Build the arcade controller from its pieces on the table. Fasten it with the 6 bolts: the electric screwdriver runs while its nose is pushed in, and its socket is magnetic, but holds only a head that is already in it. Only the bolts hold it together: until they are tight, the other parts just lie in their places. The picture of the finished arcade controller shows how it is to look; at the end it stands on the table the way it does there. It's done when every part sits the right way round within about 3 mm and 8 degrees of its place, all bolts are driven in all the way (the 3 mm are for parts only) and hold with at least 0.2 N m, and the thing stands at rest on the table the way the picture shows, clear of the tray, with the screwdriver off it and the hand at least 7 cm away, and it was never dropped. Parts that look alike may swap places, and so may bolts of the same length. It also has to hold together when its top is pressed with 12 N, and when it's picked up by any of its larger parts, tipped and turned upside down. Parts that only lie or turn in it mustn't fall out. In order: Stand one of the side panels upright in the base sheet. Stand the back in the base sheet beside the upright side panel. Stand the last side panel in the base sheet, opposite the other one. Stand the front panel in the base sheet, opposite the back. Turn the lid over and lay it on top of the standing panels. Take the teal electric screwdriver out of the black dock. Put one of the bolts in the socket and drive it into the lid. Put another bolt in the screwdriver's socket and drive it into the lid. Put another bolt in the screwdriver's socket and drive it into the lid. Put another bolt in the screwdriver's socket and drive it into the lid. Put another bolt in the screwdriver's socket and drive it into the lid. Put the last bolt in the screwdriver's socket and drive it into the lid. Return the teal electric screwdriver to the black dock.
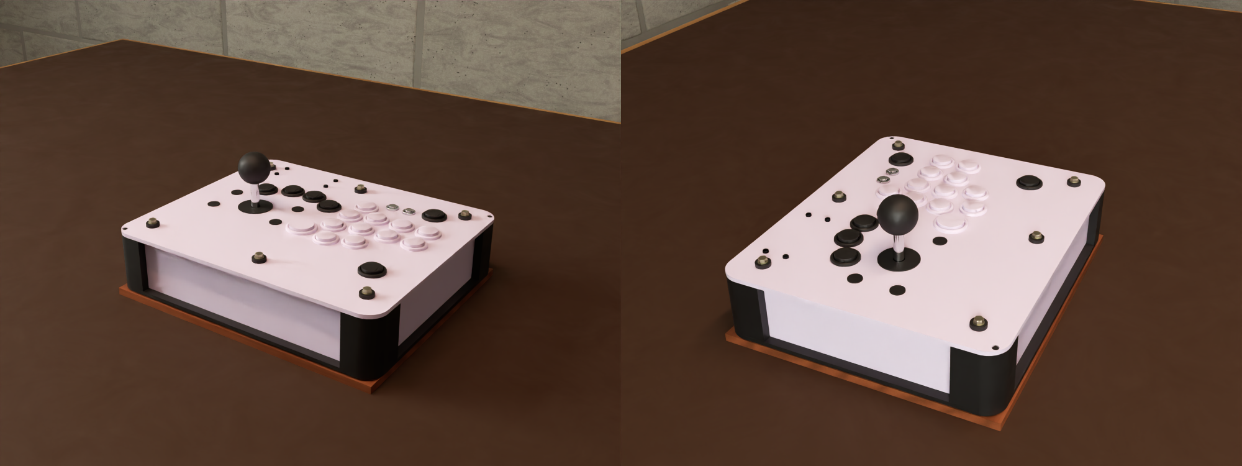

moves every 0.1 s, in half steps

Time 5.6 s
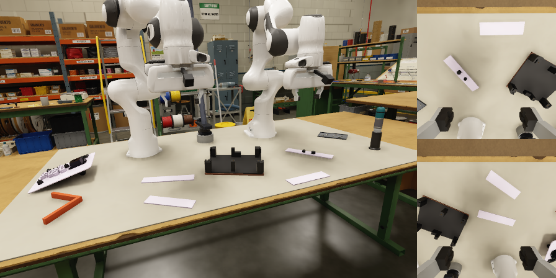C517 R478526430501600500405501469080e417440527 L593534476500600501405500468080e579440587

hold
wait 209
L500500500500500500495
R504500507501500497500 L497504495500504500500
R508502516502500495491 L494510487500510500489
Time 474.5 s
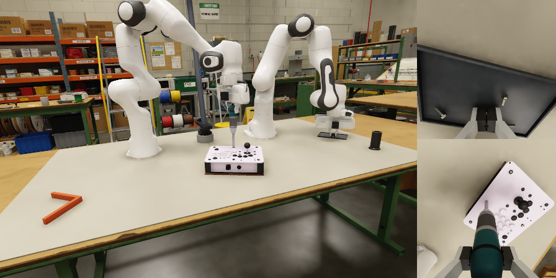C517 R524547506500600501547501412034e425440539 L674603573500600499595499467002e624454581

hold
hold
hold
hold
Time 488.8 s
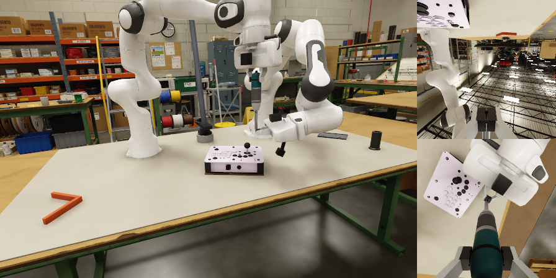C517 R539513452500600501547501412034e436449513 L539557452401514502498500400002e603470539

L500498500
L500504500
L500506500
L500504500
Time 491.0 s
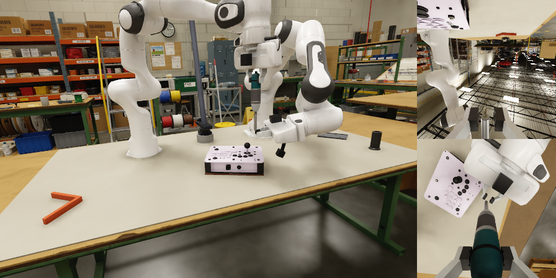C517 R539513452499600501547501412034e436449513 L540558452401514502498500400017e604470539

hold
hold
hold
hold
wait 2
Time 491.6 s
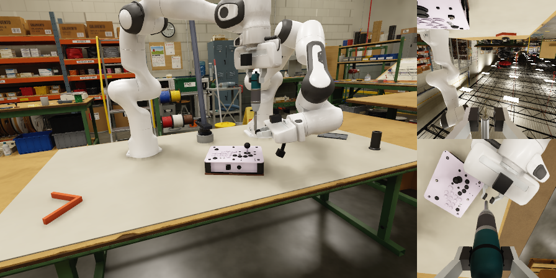C517 R539513452499600501547501412034e436449513 L540558452401514502498500400017e604470539

hold
hold
hold
hold
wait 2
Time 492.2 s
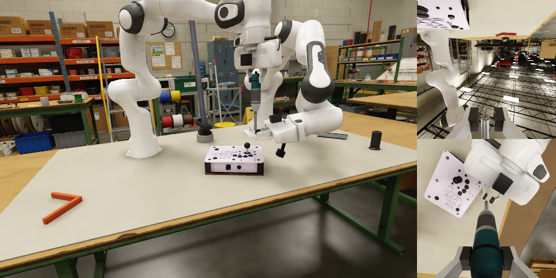C517 R539513452499600501547501412034e436449513 L540558452401514502498500400017e604470539

hold
hold
hold
hold
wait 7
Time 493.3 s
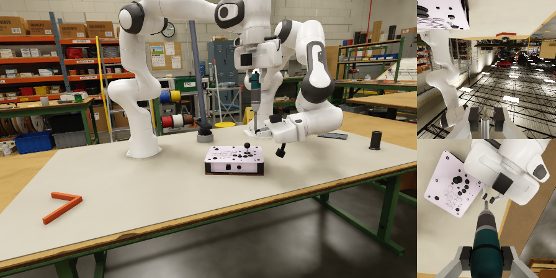C517 R539513452499600501547501412034e436449513 L540558452401514502498500400017e604470539

hold
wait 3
L503500501
L512498501
R499498503 L525496501
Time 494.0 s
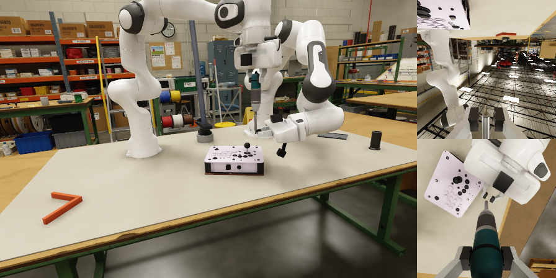C517 R539513452499600501547501412034e436449513 L540558453401514502498500400017e604470539

R494500510 L550496507496502497500
R487504520 L571496516490504494503
R476512537 L579504539482506486500
R465520555 L576514559475510481500
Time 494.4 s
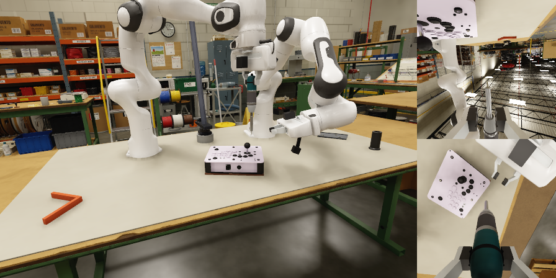C517 R535516458500600501547501412034e434446517 L556558459402521504494491401020e607467543

R456522569 L576522567471512478494
R450524576 L578524568469514477500
R447526578500500500500 L577524571469514477500
R445528578 L576524572471514477500
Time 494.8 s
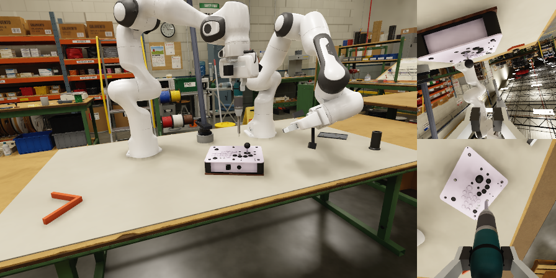C517 R525522474500600501547501412034e425441531 L572563473407537505483470406014e607459552

R446528580 L577524574471514477500
R447530582 L577522574471516477500
R449528581 L575520575472518476500
R450526578 L573520575474518475503
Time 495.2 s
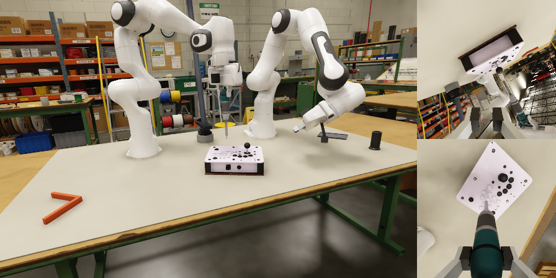C517 R513528492500600501547500412034e416439547 L588568489415553506466455417014e605452561

R451524578 L576520576474520475500
R451524573500500500500 L575522575475520477500
R457522562 L574522573475522477500
R464520549 L574524573477524476494
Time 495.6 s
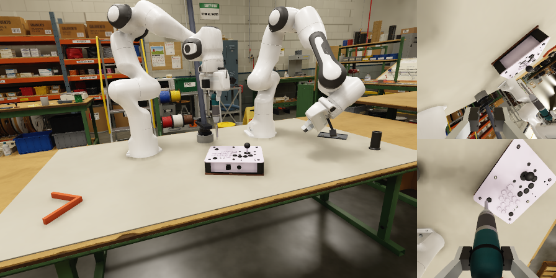C517 R504534506501600500547500412034e406441560 L604573505426567506447447434017e602448569

R477520531 L576522572477524476500
R489520514 L577522571477524476500
R496518504 L577522571480524477500
R501514502 L576524572481526476500
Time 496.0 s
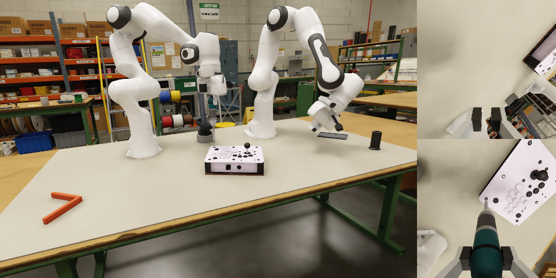C517 R501538509500600501547501412034e404442562 L619577519437578505430447451011e601445575

L577522571483528475500
R500502500 L580520572483528475500
L580518572484528477500
L578520573486528476500
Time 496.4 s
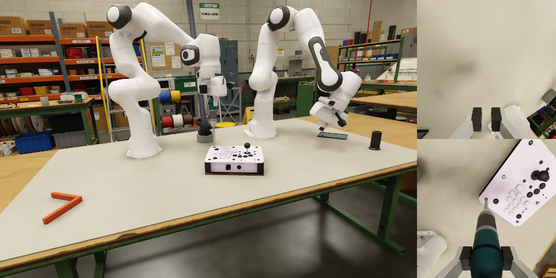C517 R502539509500600501547501412034e404442561 L637582536454589505413457477011e601444580

L577520571488530475500
L577520571488530475500
L577520571490530476500
L574520573490532476500
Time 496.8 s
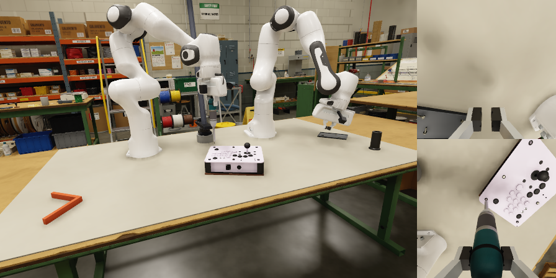C517 R502539509500600501547500412034e404442561 L654586551471596505404471501011e604444583

L575520570492532475500
L574520568492532475500
L573520567493530477500
L568520565493528477500
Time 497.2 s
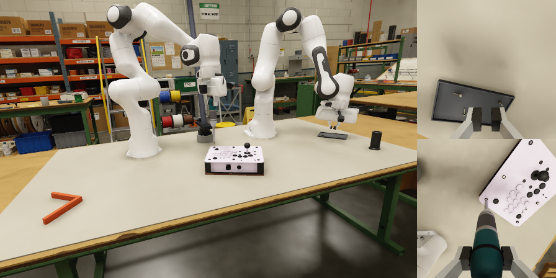C517 R502539509500600501547500412034e404442561 L669590566488599504404488525011e610446585

L560516558495524480500
L549512545496520484500
L536508531496514488500
L522506518498508492500
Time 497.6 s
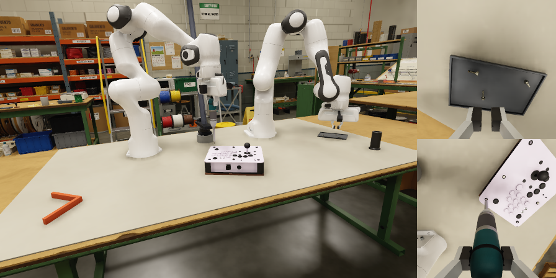C517 R502539509500600501547500412034e404442561 L678592574499600501408498538011e616448587

L511504508
hold
L502500499
hold
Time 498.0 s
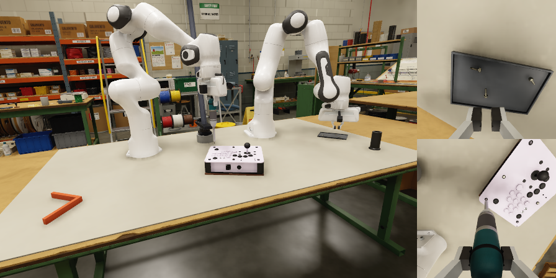C517 R502539509500600501547501412034e404442561 L679592575500600501408499539011e617449588

hold
hold
hold
hold
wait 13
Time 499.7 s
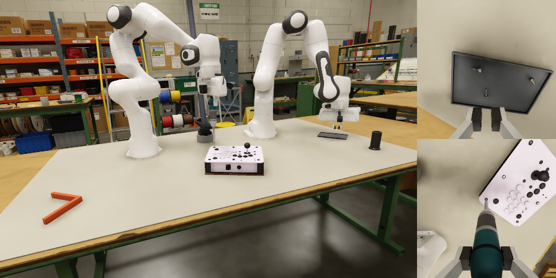C517 R502539509500600501547501412034e404442561 L679592575500600501408499539011e617449587

hold
hold
hold
hold
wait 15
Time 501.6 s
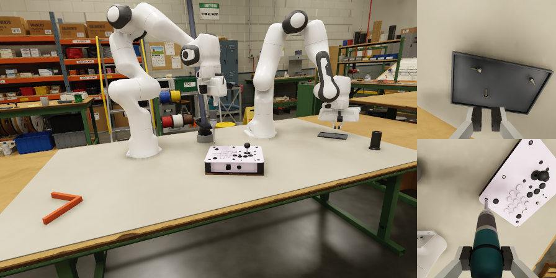C517 R502539509500600501547501412034e404442561 L679592575500600501408499539011e617449587

hold
hold
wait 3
R500502500 L500504500
R500510500 L500512500
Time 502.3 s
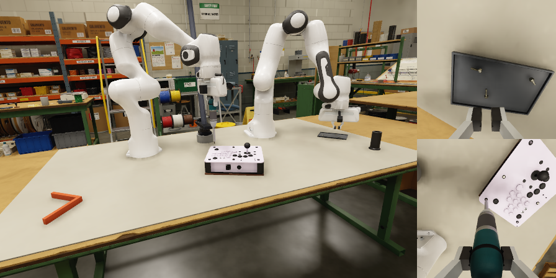C517 R502540509500600501547500412034e404442561 L679593575500600501408500539011e617449587

R500514500 L499524498500498500500
R498514501 L498536496
R498510501 L498536496
L499526498
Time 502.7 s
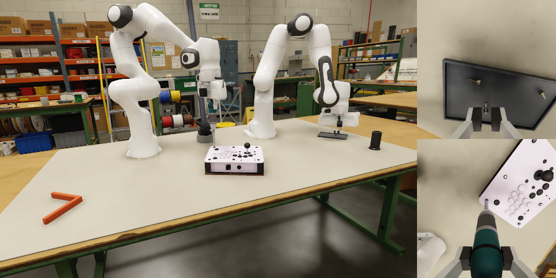C517 R501543509500600501547501412034e405441560 L679600574500600501407499538011e623453586

R502500499 L502514499
L502508499
R500500500 L500506500
L501504502
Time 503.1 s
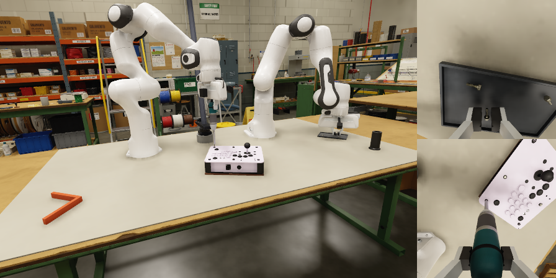C517 R501543509500600501547501412034e406441560 L679602574500600501407499538011e625454585

R500500500
L500502500
R500500500 L500504500
hold
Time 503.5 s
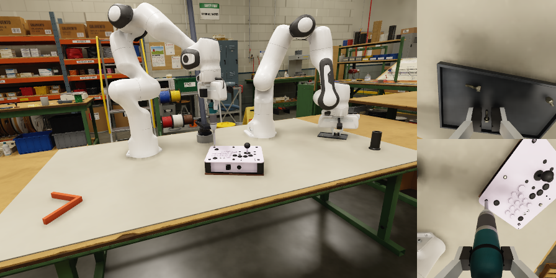C517 R501543509500600501547501412034e406441559 L679602574500600501407500538011e626455585

R498500501 L500502500
L500502500
hold
R500498500502500499500 L500502500
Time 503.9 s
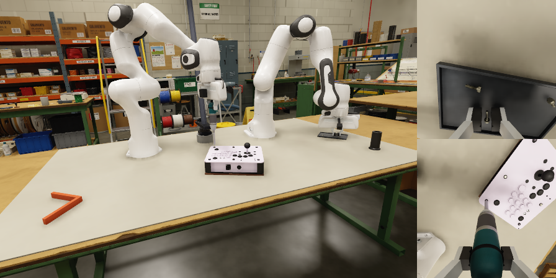C517 R501543509500600501547500412034e406441560 L679602574500600501407500538011e626455585

L500502500
L500502500
hold
hold
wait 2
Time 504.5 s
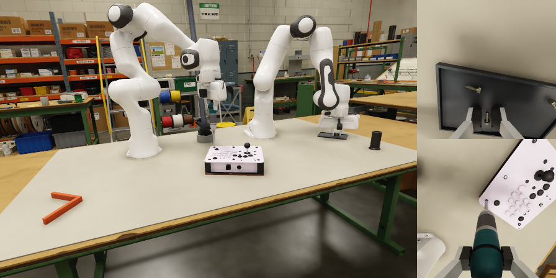C517 R501543509501600501547501412034e406441559 L679603574500600501407500538011e626455585

L500500500500500500489
hold
hold
hold
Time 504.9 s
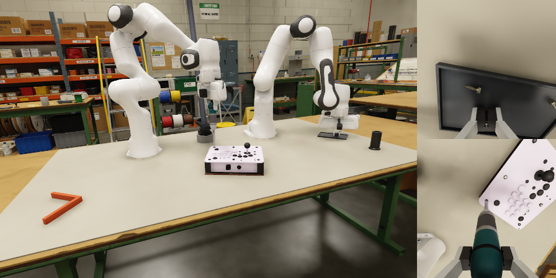C517 R501543509501600501547501412034e406441559 L679603574500600501407500538002e626455585

hold
hold
hold
hold
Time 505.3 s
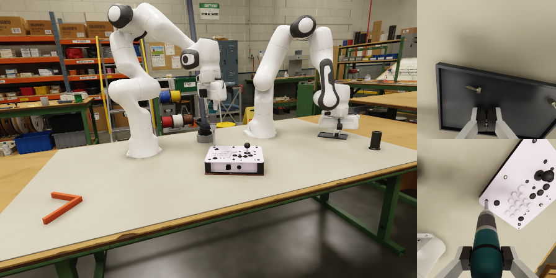C517 R501543509501600501547501412034e406441559 L679603574500600501407500538002e626455585

hold
hold
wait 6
R499494498
R499490498
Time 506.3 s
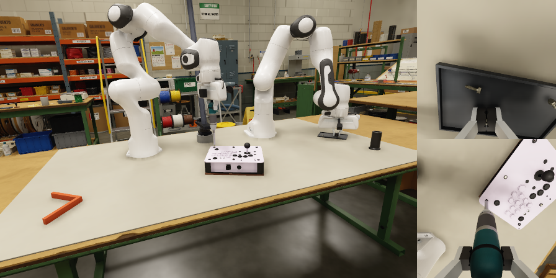C517 R501543509501600501547501412034e406441560 L679603574500600501407500538002e626455585

hold
hold
hold
R500500500
hold
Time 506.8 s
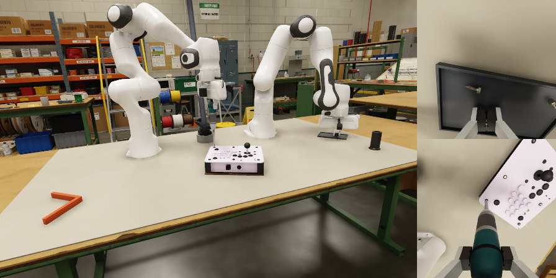C517 R501543509501600501547501412034e405441560 L679603574500600501407500538002e626455585

R500500500
R500500500
hold
R499500498
R502500499
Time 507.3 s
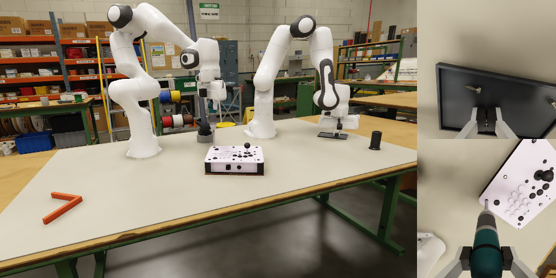C517 R501543509501600501547501412034e405441560 L679603574500600501407500538002e626455585

hold
R500500500
hold
hold
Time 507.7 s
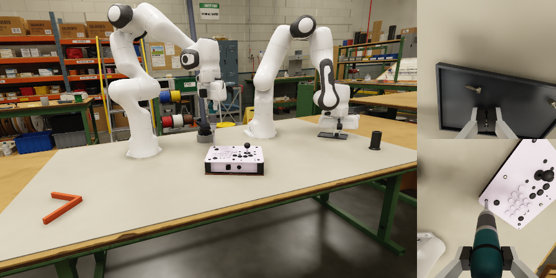C517 R501543509501600501547501412034e406441559 L679603574500600501407500538002e626455585

hold
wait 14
R500500500
R500506500
R500512500
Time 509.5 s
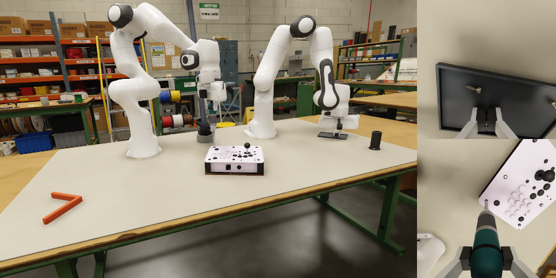C517 R501545509501600501547501412034e406441559 L679603574500600501407500538002e626455585

R500514500
R500512500
R500512500
R500512500
